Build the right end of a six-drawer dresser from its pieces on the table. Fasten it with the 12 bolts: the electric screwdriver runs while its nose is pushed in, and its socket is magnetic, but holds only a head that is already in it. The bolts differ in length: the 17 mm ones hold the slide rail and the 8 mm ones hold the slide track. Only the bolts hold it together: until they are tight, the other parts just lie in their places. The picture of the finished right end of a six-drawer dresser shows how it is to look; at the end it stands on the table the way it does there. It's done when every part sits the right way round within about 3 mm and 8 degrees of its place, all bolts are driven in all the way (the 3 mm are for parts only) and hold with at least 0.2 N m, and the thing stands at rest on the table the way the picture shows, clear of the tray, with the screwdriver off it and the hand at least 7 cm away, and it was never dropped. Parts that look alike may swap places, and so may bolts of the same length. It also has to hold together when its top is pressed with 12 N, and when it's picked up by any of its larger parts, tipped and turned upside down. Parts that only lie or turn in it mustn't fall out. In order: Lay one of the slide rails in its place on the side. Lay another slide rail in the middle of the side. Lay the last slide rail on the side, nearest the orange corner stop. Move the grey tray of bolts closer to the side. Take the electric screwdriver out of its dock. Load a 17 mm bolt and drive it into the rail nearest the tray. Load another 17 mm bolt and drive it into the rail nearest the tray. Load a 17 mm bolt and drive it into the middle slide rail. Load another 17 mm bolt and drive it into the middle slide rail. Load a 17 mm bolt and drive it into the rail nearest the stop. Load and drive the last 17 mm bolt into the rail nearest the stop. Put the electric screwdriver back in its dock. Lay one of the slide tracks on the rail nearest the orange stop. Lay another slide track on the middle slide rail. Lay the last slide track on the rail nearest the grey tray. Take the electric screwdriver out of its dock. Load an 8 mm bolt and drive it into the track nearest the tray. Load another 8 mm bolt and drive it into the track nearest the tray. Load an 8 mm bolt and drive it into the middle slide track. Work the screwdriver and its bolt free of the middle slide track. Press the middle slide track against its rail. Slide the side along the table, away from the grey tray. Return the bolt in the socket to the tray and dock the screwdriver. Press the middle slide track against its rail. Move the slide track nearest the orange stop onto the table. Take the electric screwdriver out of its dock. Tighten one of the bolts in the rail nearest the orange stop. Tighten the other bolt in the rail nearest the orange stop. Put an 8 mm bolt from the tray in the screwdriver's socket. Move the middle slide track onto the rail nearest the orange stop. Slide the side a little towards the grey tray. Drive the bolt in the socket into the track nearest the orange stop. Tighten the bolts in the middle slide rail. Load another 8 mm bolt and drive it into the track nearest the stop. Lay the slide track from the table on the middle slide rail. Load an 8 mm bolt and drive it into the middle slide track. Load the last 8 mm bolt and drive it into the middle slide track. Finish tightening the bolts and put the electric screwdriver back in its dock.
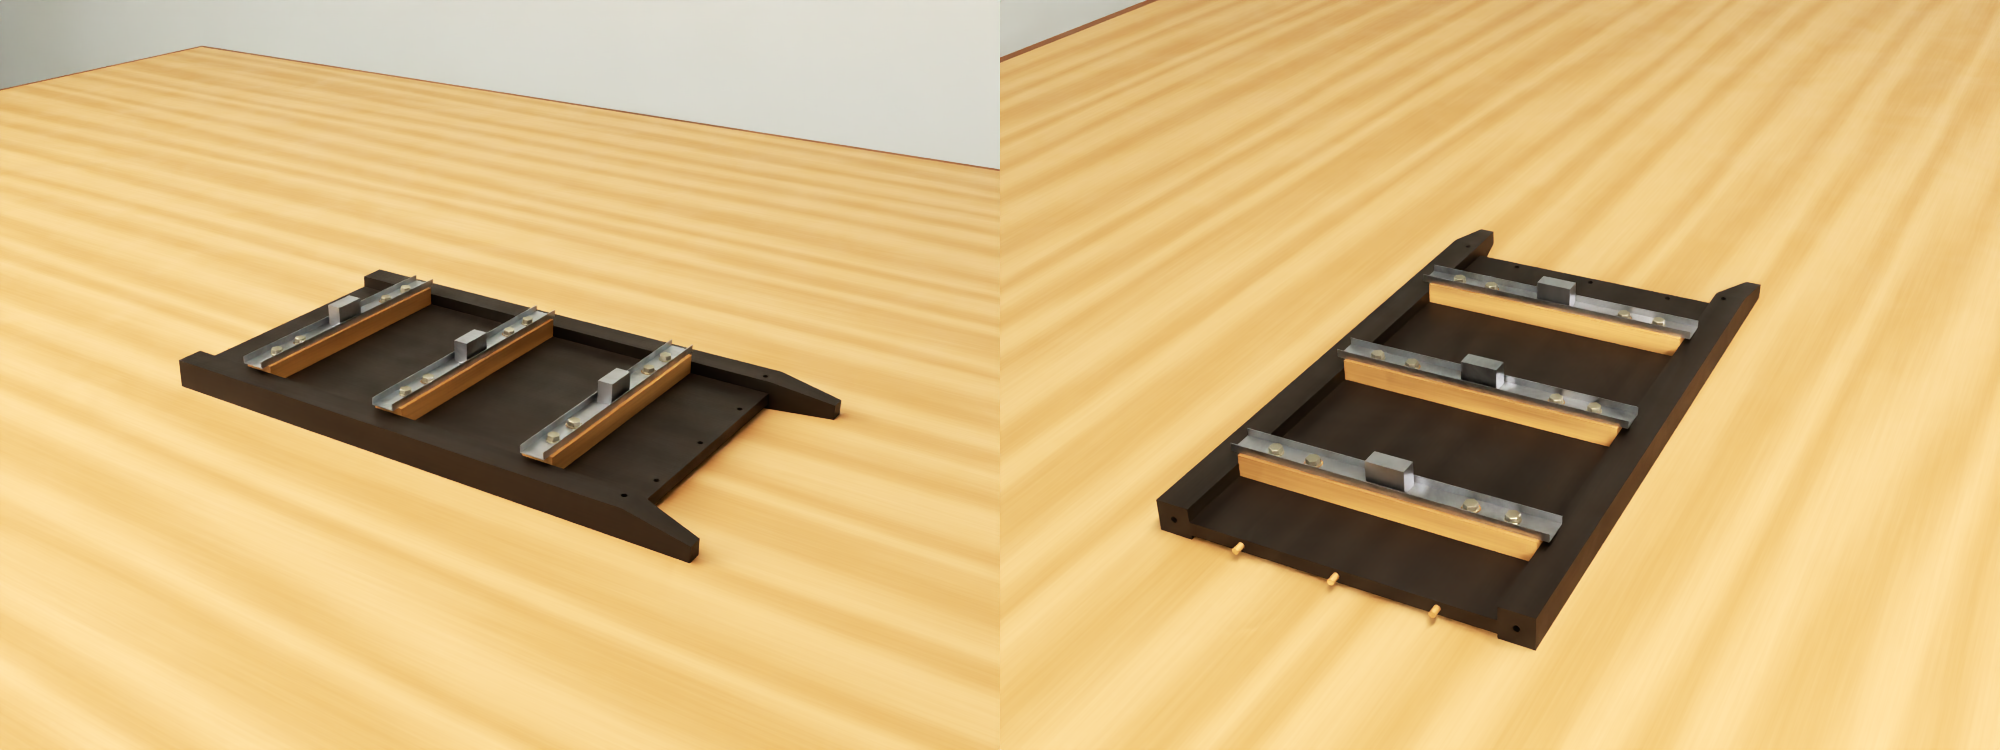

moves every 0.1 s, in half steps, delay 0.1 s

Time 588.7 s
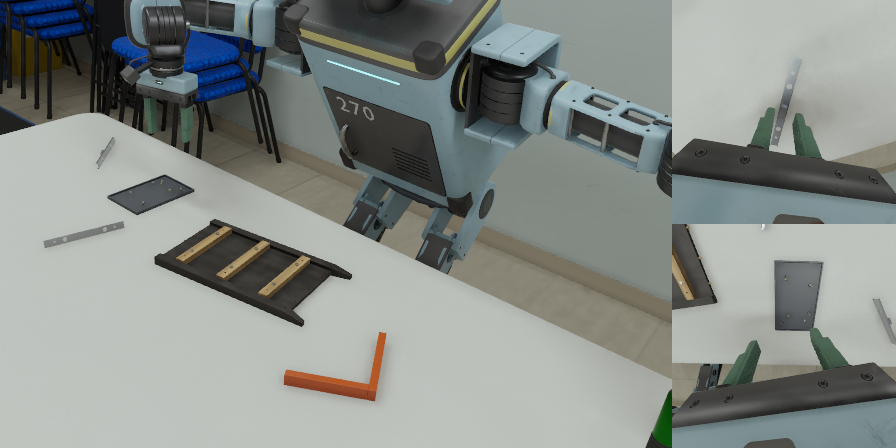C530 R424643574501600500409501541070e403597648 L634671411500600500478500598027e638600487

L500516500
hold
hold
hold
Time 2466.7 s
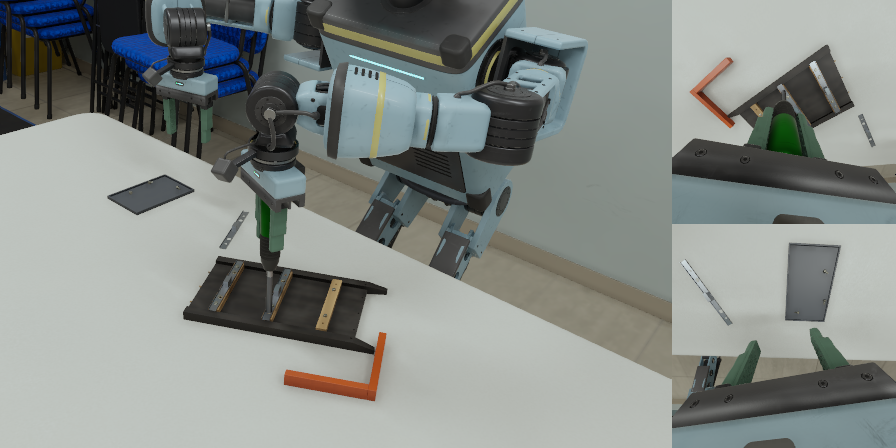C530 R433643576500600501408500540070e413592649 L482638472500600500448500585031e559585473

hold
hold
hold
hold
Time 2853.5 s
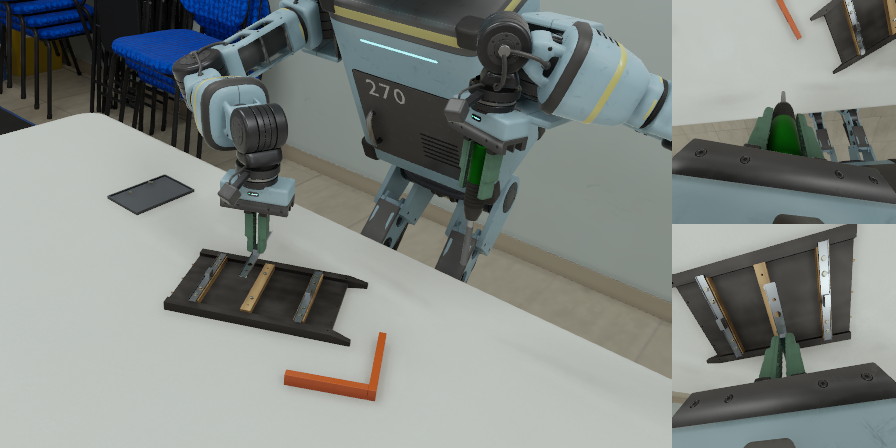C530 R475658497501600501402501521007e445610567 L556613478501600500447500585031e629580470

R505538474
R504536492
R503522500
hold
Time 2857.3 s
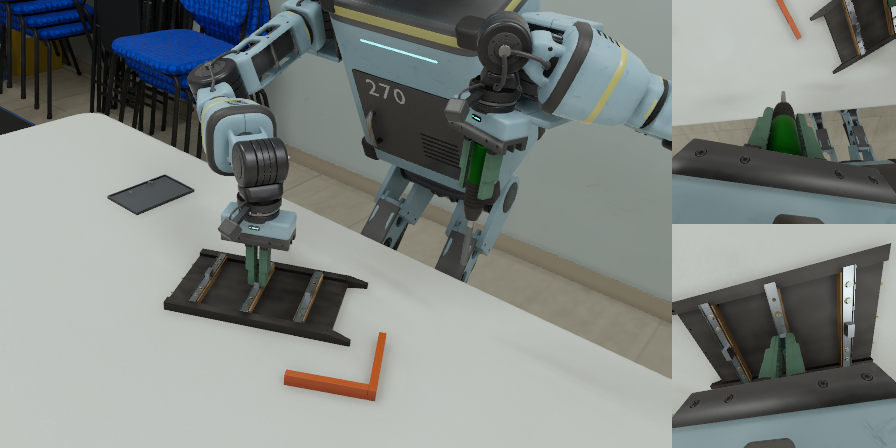C530 R476668490501600500402501521007e451613563 L556613478501600500447500585031e629580470

hold
hold
hold
hold
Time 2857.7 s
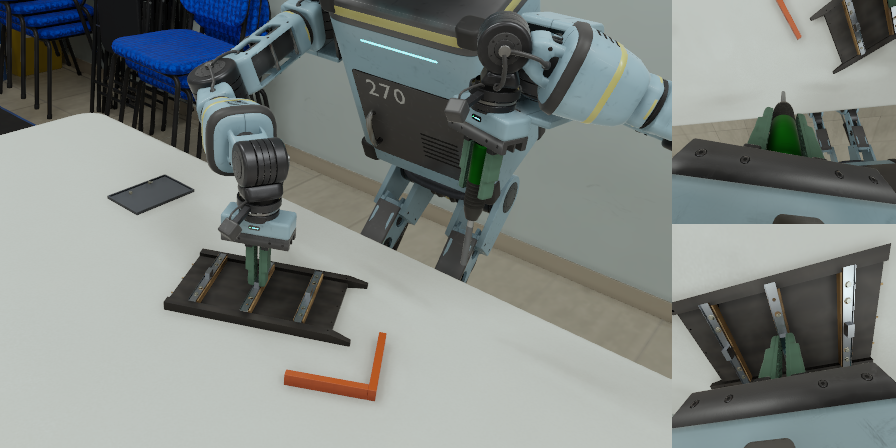C530 R476668490501600500402501521007e451613563 L556613478501600500447500585031e629580470

hold
hold
hold
hold
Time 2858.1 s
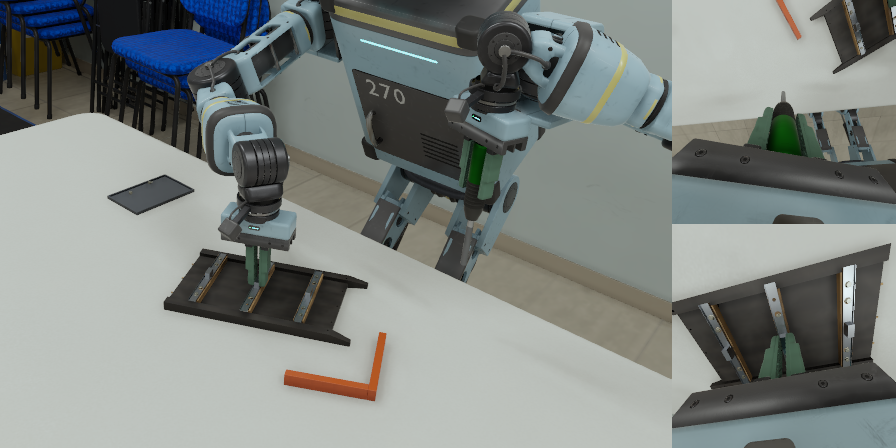C530 R476668490501600500402501521007e451613563 L556613478501600500447500585031e629580470

hold
hold
hold
hold
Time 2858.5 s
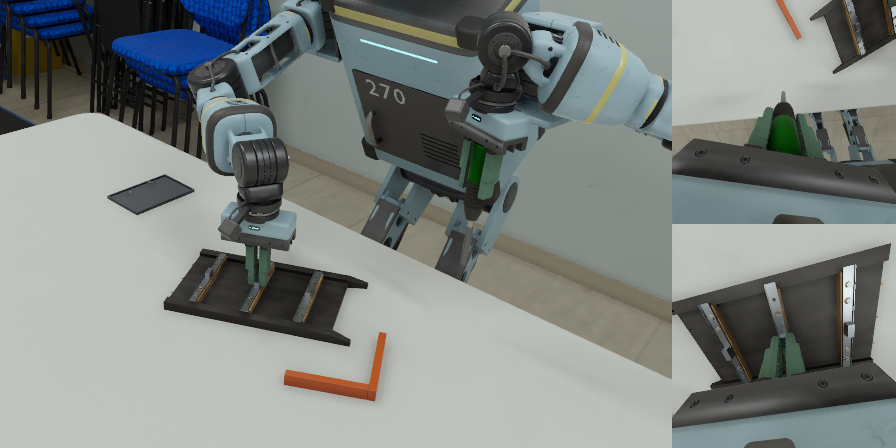C530 R476668490501600500402501521007e451613563 L556613478501600500447500585031e629580470

hold
hold
hold
hold
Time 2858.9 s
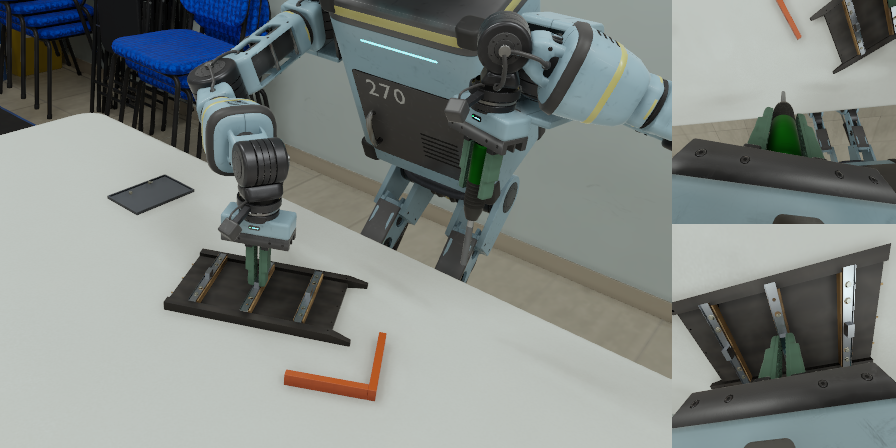C530 R476668490501600500402501521007e451613563 L556613478501600500447500585031e629580470

hold
hold
hold
hold
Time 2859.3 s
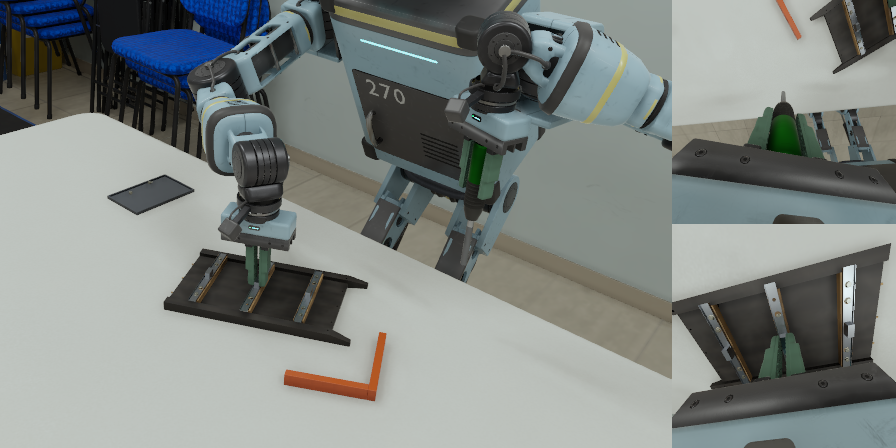C530 R476668490501600500402501521007e451613563 L556613478501600500447500585031e629580470

hold
hold
hold
hold
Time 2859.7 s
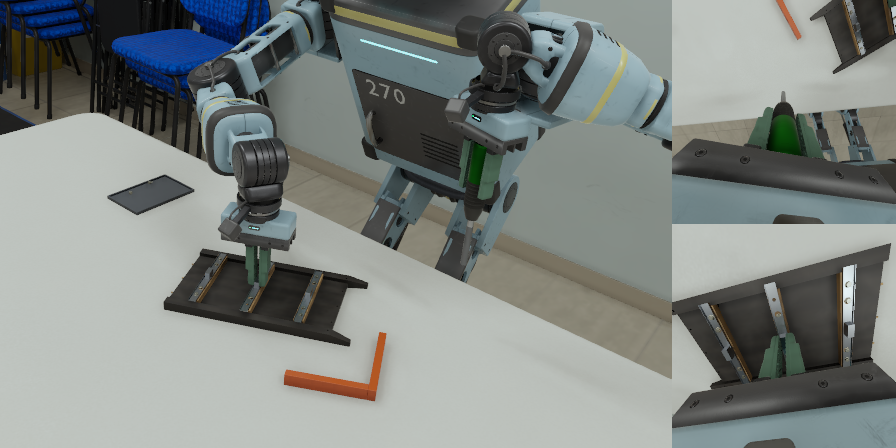C530 R476668490501600500402501521007e451613563 L556613478501600500447500585031e629580470

hold
hold
hold
hold
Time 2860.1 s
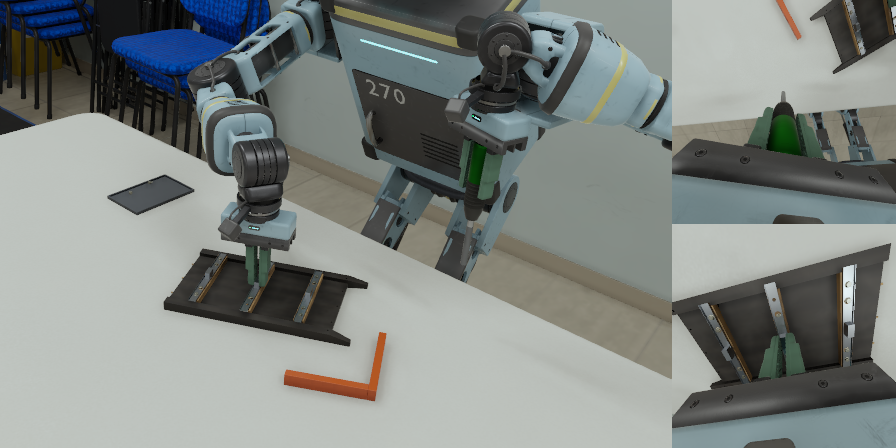C530 R476668490501600500402501521007e451613563 L556613478501600500447500585031e629580470

hold
hold
hold
hold
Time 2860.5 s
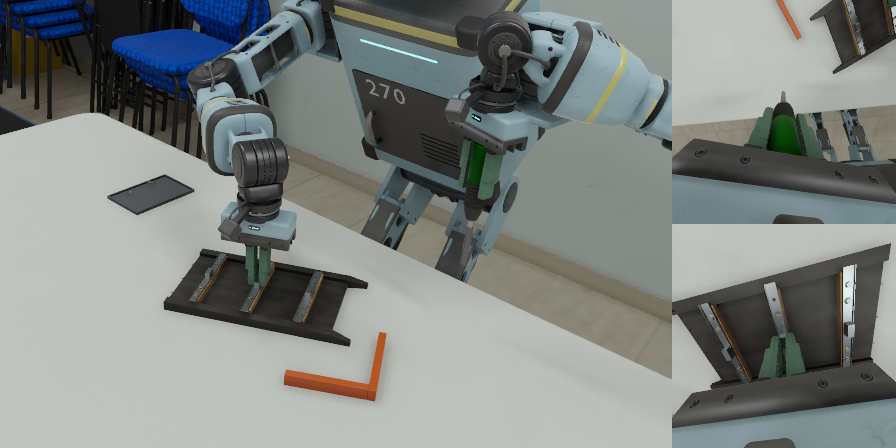C530 R476668490501600500402501521007e451613563 L556613478501600500447500585031e629580470

hold
hold
hold
hold
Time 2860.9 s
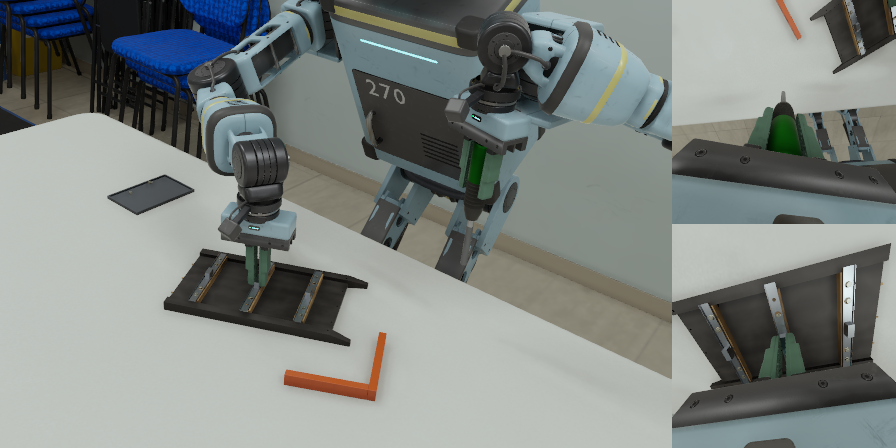C530 R476668490501600500402501521007e451613563 L556613478501600500447500585031e629580470

hold
R500500503
R499500506
R498500504500498500500
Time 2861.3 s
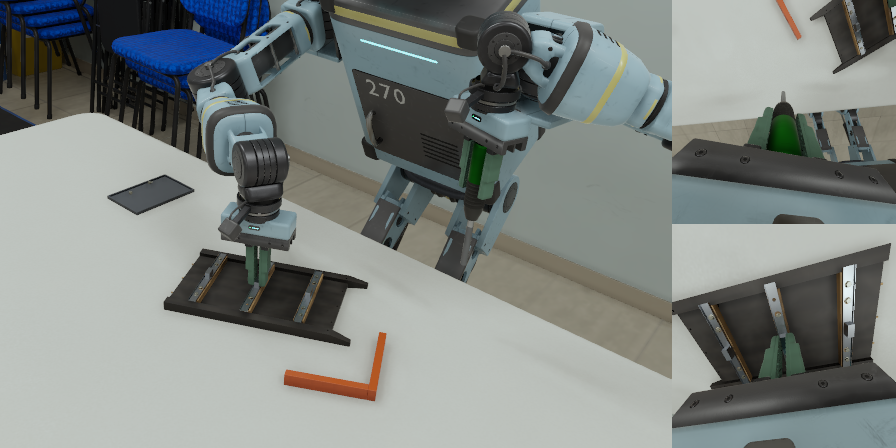C530 R476668490501600500402501521007e451613563 L556613478501600500447500585031e629580470

hold
R501502502
hold
R501502502500502500500
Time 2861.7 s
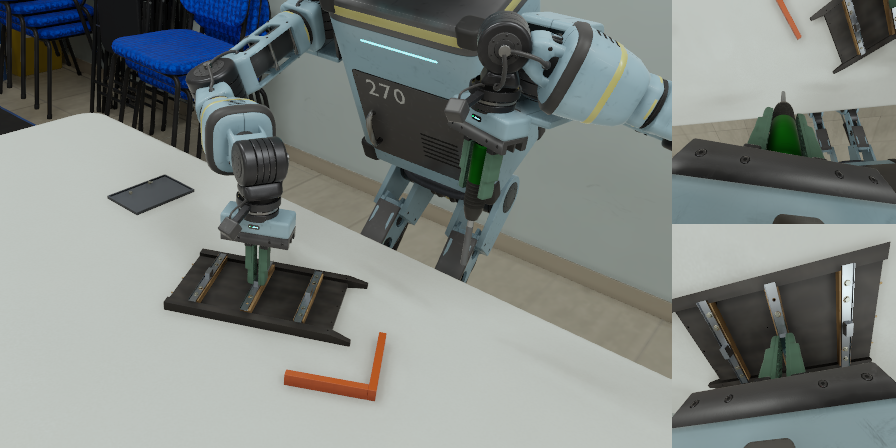C530 R476668491501600500402501521007e450613563 L556613478501600500447500585031e629580470

R500504503
R498504501498498501500
R498504501500496500500
R503502500
